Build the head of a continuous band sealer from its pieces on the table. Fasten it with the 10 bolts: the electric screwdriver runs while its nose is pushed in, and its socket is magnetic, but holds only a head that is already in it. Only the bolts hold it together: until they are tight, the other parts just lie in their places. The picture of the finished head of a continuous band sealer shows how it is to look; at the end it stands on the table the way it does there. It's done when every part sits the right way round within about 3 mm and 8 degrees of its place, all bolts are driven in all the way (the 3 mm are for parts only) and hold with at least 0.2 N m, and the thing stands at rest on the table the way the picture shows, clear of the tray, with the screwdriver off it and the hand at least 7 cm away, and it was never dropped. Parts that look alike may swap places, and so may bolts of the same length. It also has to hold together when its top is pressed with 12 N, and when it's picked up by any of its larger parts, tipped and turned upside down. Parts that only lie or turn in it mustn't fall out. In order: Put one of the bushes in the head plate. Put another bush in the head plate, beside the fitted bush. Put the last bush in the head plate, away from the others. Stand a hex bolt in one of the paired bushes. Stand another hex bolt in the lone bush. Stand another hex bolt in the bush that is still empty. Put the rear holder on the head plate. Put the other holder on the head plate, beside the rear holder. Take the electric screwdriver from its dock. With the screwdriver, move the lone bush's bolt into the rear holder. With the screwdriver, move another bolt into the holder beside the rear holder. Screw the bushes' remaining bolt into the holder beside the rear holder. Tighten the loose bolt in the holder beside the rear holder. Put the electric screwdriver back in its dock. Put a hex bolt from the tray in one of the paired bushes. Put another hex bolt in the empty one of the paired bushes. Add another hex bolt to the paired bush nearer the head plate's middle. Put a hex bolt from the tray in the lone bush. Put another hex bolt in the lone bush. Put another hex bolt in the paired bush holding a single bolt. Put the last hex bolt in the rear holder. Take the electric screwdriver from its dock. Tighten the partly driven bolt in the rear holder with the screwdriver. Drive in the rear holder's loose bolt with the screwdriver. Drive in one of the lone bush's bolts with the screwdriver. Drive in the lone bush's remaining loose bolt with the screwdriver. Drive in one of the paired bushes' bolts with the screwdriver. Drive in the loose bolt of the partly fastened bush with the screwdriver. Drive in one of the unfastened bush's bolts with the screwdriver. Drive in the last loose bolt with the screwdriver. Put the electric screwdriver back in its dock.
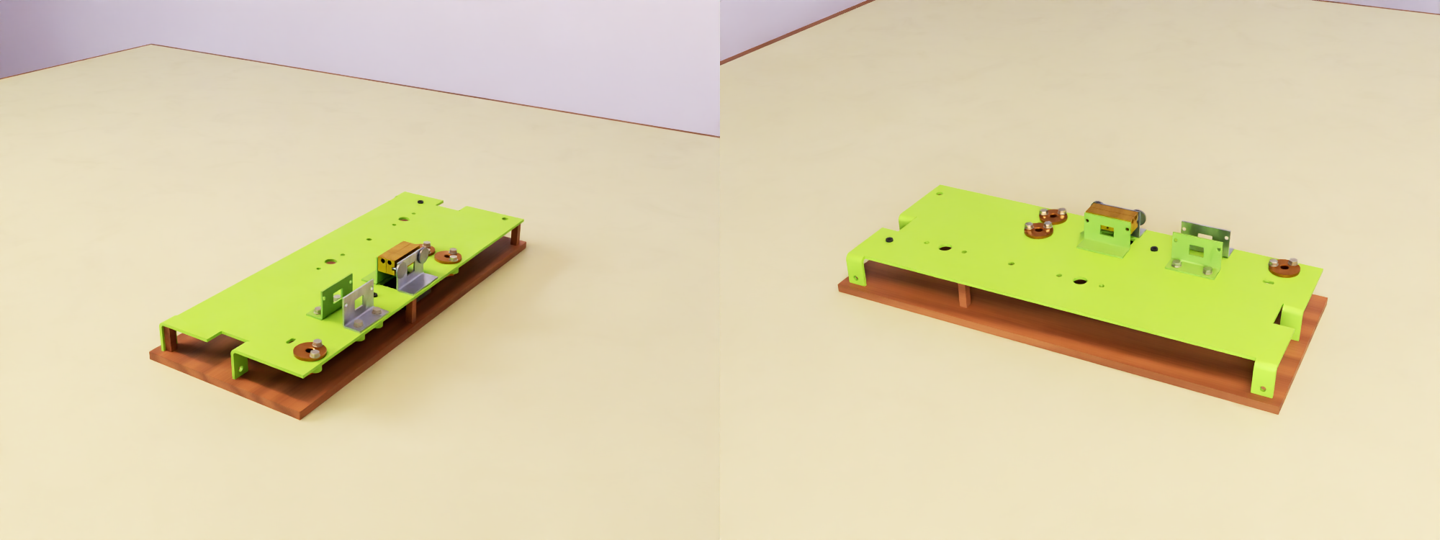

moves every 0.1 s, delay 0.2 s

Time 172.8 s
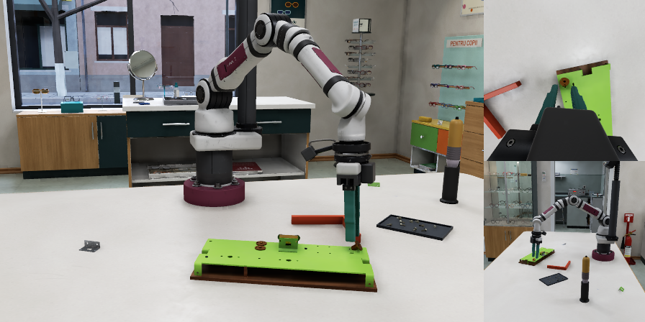C511 R554582472505600493458496409027

hold
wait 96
R500500500500501500512
R500496500500503500500
R501492500500507499500
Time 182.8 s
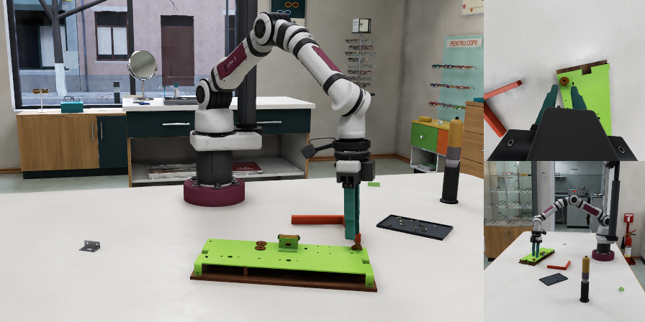C511 R554581472505600493458496409027

R501492500501511499500
R501494499501515499500
R501497499502522498500
R502498499502528497500
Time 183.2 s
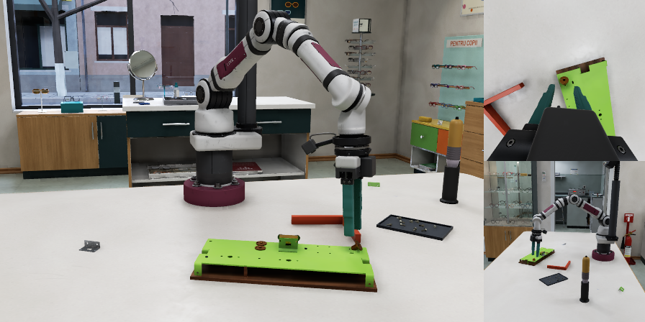C511 R554578472505600493448497415039

R501499499503532497500
R501499499503533498500
R501500500503533498500
R501500500503533498500
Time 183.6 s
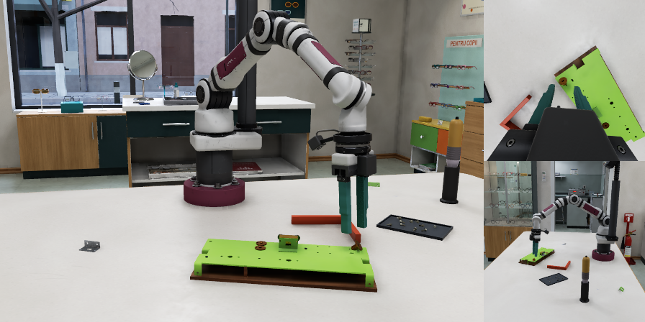C511 R554577472506600494418502443039

R501499499503534497500
R501498499503534497500
R501498499503533498500
R501499500503533498500
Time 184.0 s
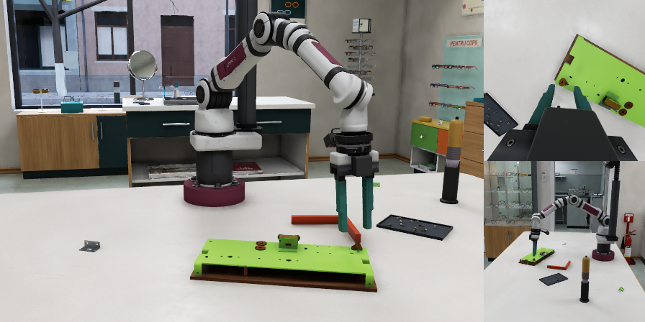C511 R555577472507600495401506488039

R502500500503533498500
R502499499503533498500
R502499500503534498500
R502499500503534498500
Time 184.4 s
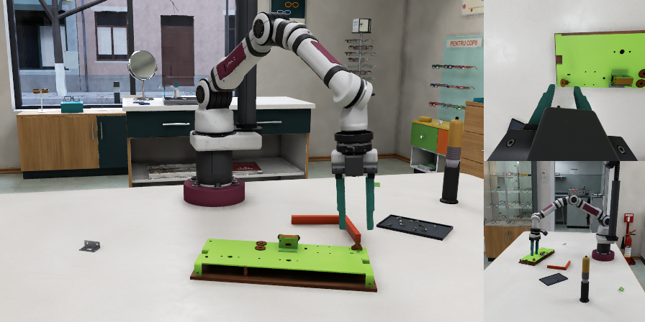C511 R555577471508600496407508535039

R502499500504533498500
R501499499504533498500
R501499499504533499500
R502499499503533499500
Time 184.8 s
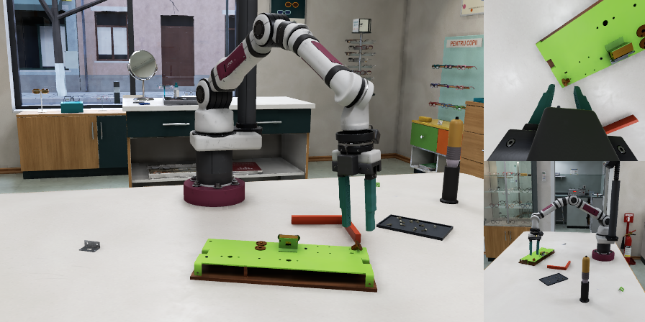C511 R556576471509600497435508575039

R502499499503533499500
R501499500503533499500
R501500500504533499500
R501500500504531499500
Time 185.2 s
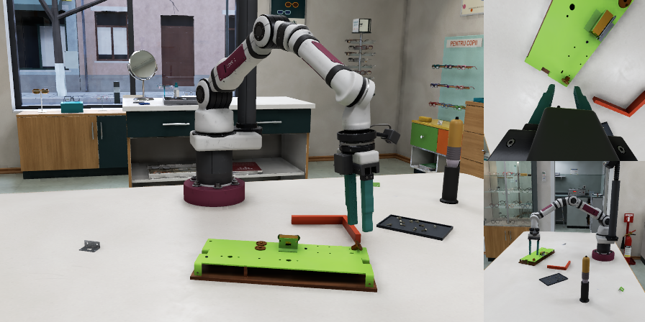C511 R557576471509600498477504597039

R501500499503526499500
R501501499502519499500
R501503499501513499500
R500505499501509500500
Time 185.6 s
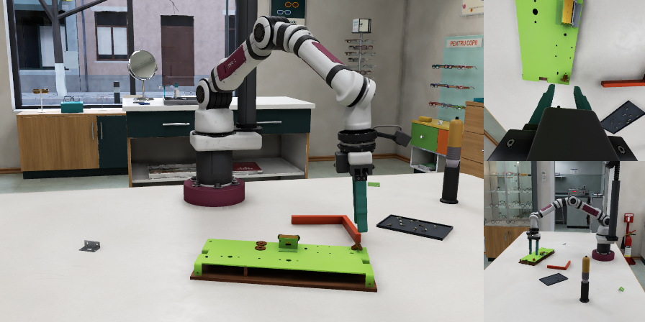C511 R557576471509600499518499598039

R500506500501506500500
R500506500500504500500
R500504500
R500501500500501500500
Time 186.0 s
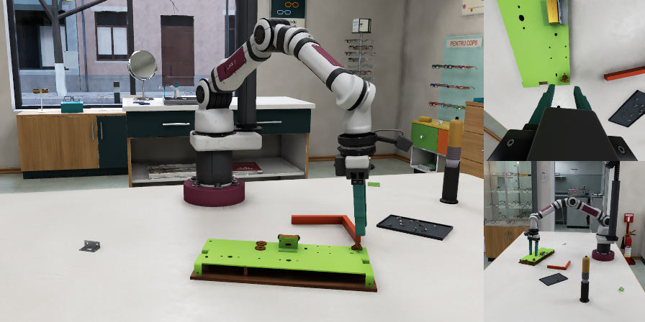C511 R557578471510600500530497595039

R500500500
hold
hold
hold
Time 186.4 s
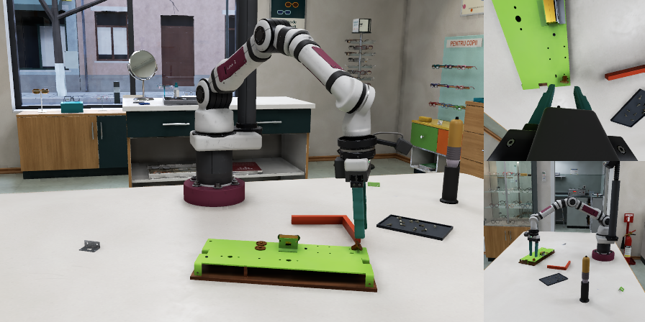C511 R557579471510600499531498595039

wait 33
R500501500501499500494
R500503501502499499500
R501505501503498499500
R501507500503498499500
R501508500503498499500
R501510500
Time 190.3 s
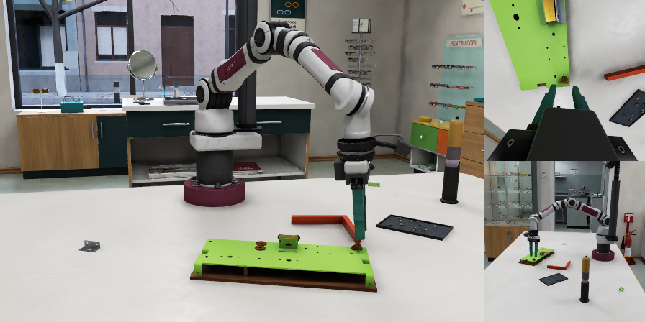C511 R557580471510599502530495595033

R502509500501499500500
R501507500
R501504499
R500503499
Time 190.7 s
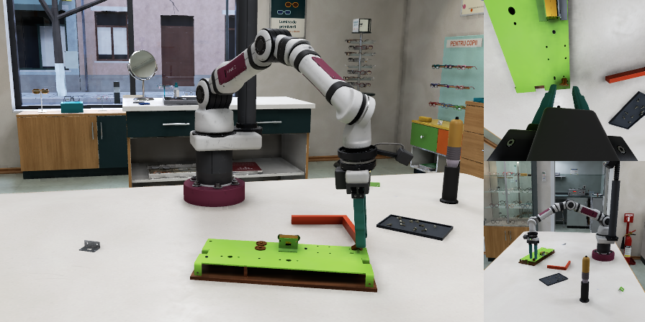C511 R558584471511599506528492596033

R500503500
R500503500
R500503500
hold
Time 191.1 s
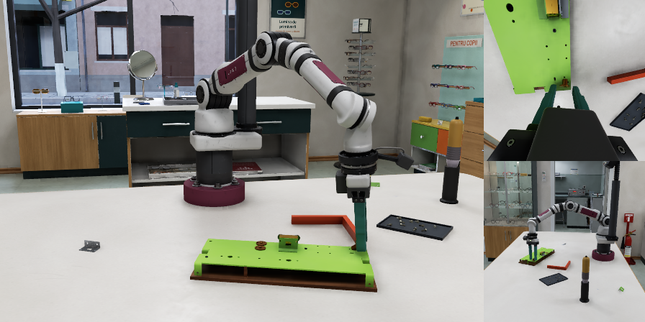C511 R558585471511599505527492596033

R499501500
hold
R500500500500500500468
hold
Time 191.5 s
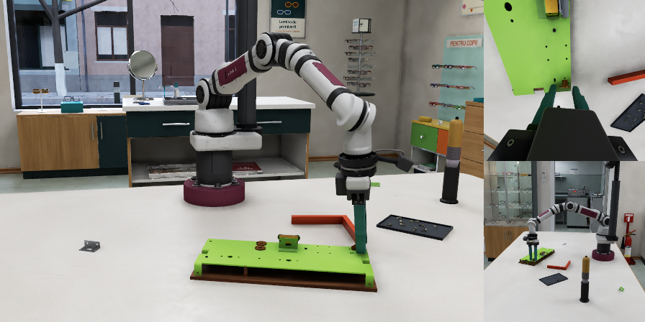C511 R558586471511599505528492596033

hold
hold
hold
hold
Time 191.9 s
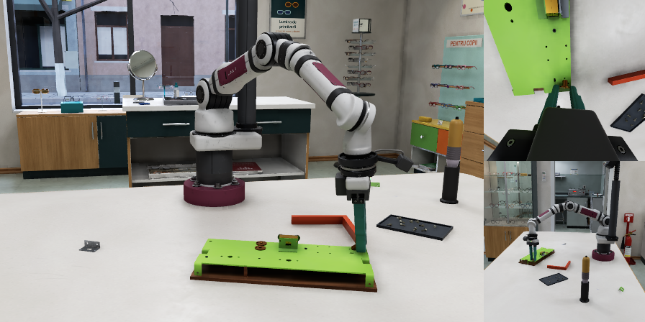C511 R558586471511599505528492596021

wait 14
R500499500
R500497500
R500495500501499499500
R500494500
R500490500501500498500
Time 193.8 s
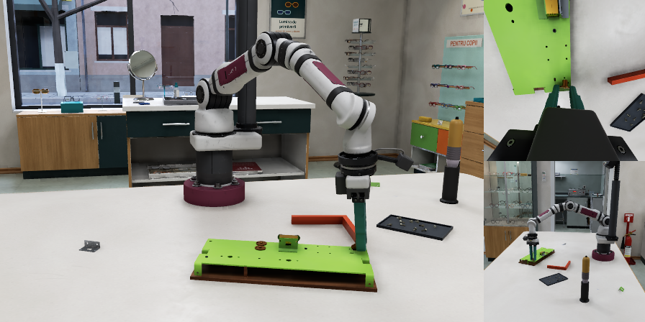C511 R558585471511599506527491596021

R500488501502499495500
R500489502506498488500
R500492503508498481500
R500495503509498475500
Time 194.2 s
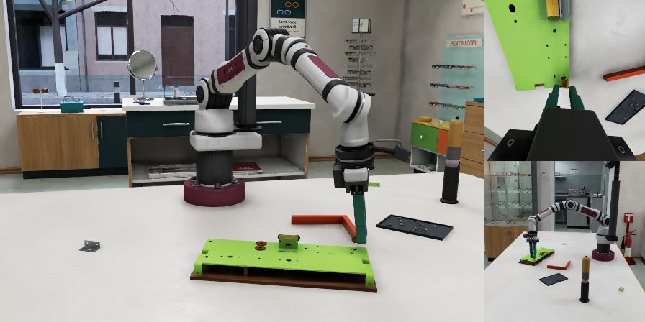C511 R558581471520598510524485596021

R499497501507499471500
R500496500505501469500
R500495499502504470500
R498495498499506472500
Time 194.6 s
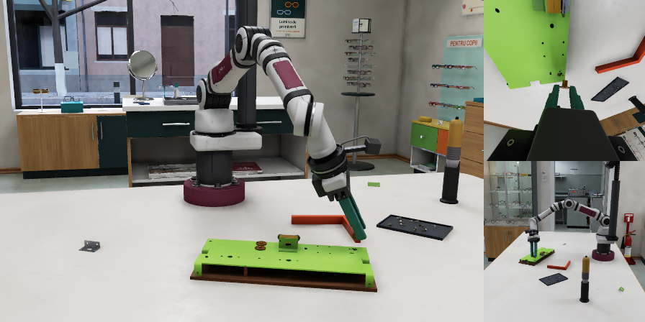C511 R558579472555582519514468594021

R496496498498508476500
R496500498497508482500
R497505498497506488500
R497509499498504493500
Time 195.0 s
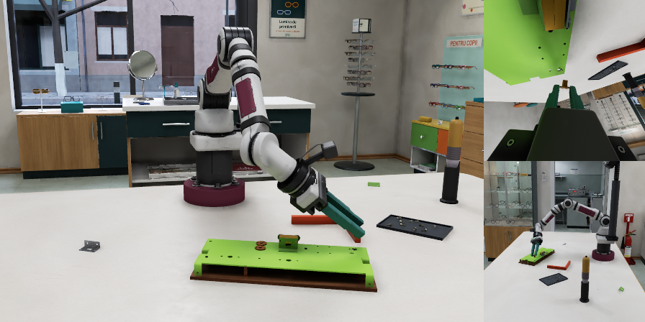C511 R557577471579560512512466593021

R498510500
R499509500500501499500
R500506500
R500503500
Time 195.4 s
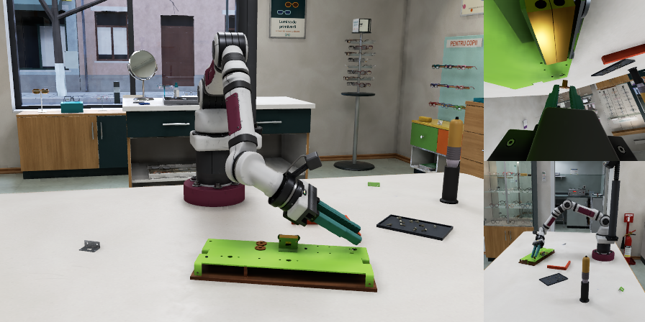C511 R556581471585553506513467594021

hold
hold
hold
hold
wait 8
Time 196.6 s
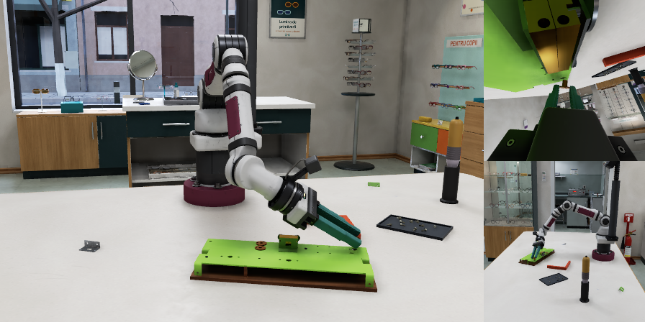C511 R556582471585553506514467594021

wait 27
R500500499499499499500
R500500498499498498500
R500500498500498498500
R501500499500499498500
R501501500
R500502500
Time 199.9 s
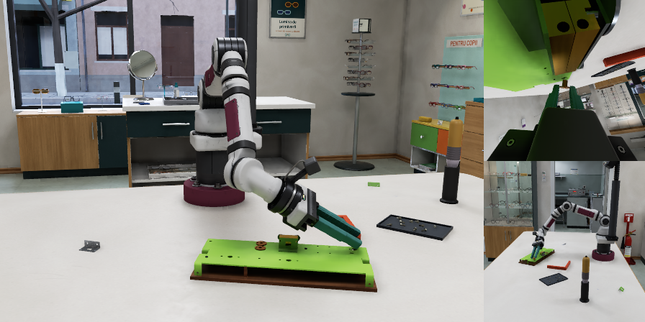C511 R556582471585551508511468594021

R499503500
hold
R500502500
hold
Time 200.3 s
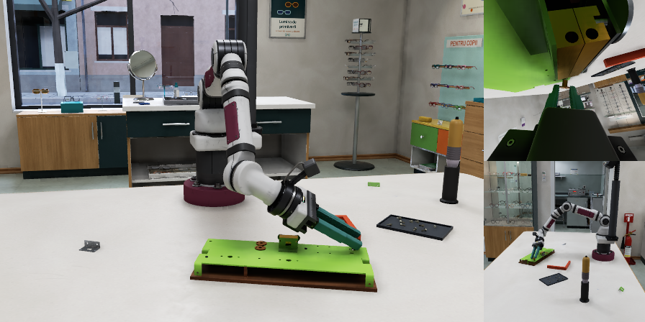C511 R556583470586550508510468594021

R500500499499500501500
R500500499497500501500
R500499499494500501500
R500500500491500501500
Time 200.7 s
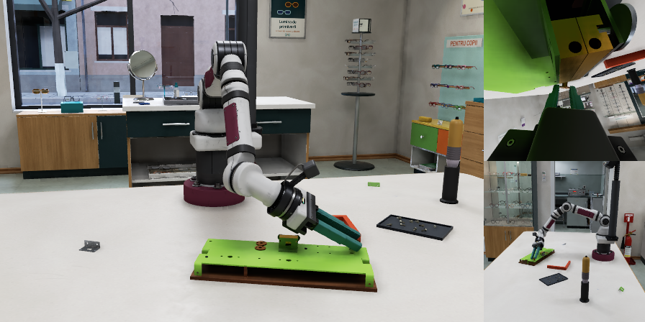C511 R556583470586551508511468594021

R499500500490500501500
R499501501489500502500
R500502502489500502500
R500502502489499502500
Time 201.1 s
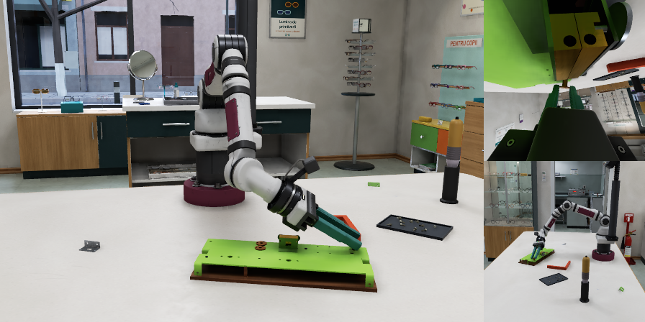C511 R556583470585553501511481597021

R501502502491499502500
R501502502493499502500
R500502502495499501500
R500502502497499500500
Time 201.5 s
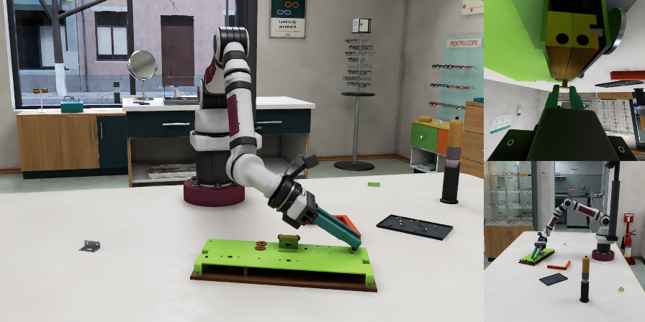C511 R556583471584554492512496599021

hold
R500502501500500501500
hold
hold
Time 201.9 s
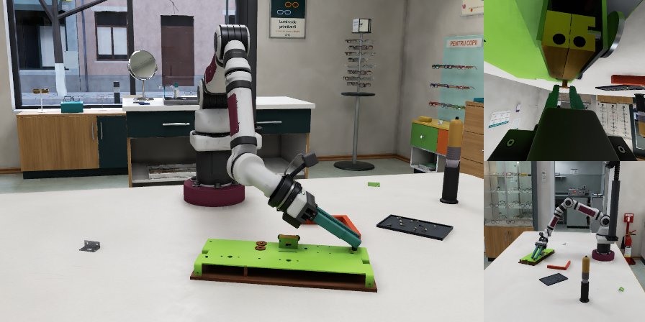C511 R556583471584554490511501599021

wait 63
R500501501
R500500501
R501499501
R501497501
R500497500502500499500
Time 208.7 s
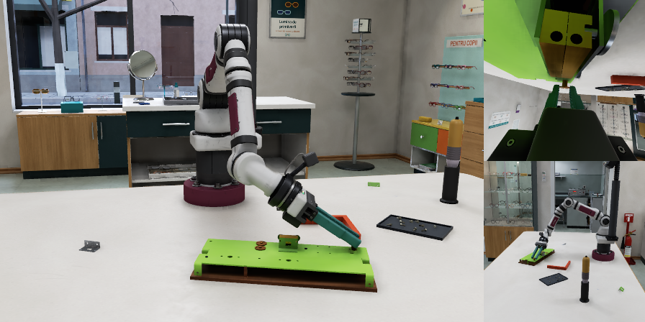C511 R556583471583554490511501599021

R499499499505500499500
R500500499508500499500
R501499499508500499500
R500499499510500499500
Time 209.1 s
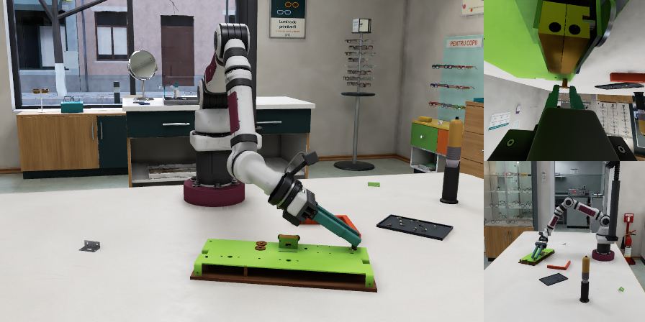C511 R556582471584554493511496599021

R500500499512500498500
R500500499511500498500
R500500499509500498500
R499499499507500499500
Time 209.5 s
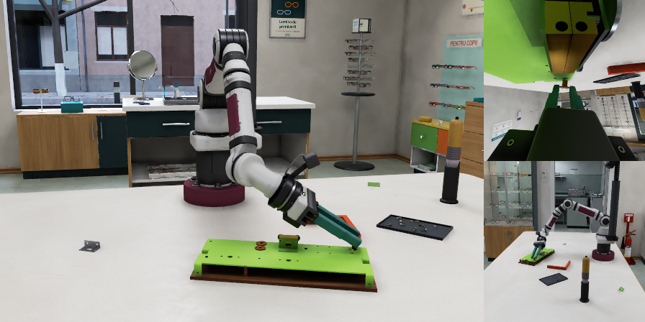C511 R556582471585553500511482598021

R500500499505500499500
R500500500504501500500
R500499500503501500500
R500499500502500500500
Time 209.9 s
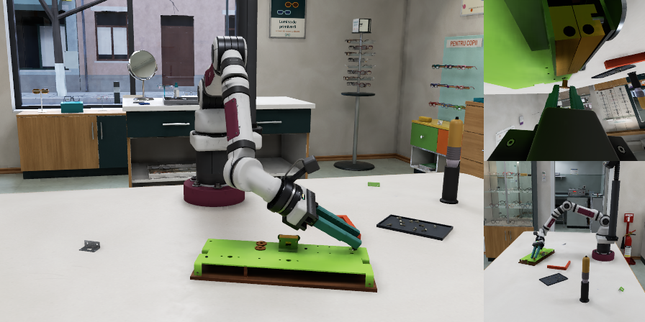C511 R556582471586551507510471595021

hold
R500501500501500499500
hold
hold
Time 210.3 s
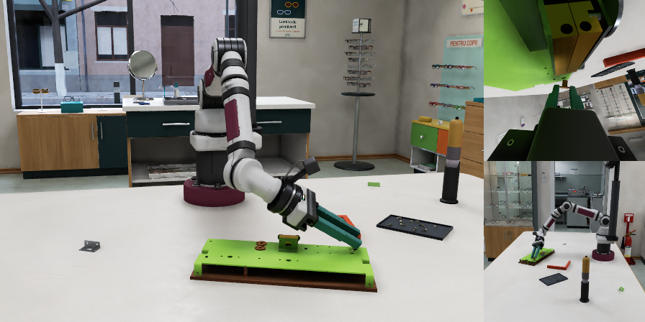C511 R556582471586551508510469594021

hold
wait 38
R500501500500500499500
R500501500500501498500
R500501500
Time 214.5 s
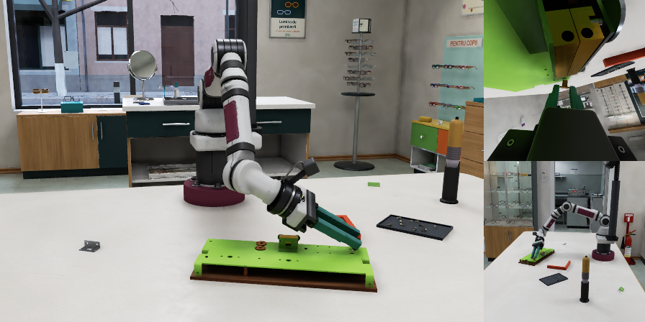C511 R556582471586550508510468594021

hold
R500501500
R500502499
R500502499
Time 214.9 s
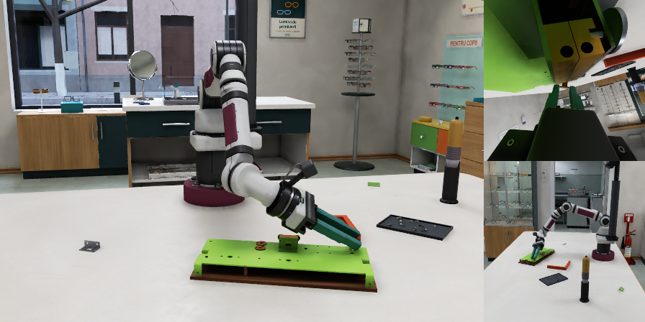C511 R556583471587549507511468594021

R500501499
R500501498
hold
hold
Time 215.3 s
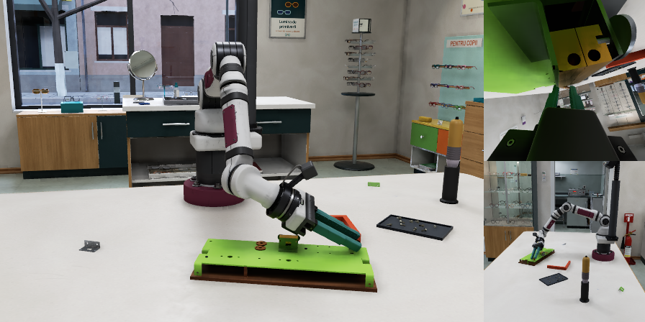C511 R556583470587549507510467594021

R500500499
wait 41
R500500499499500500500
R500500500497500500500
R500500500495500501500
R500501500493500501500
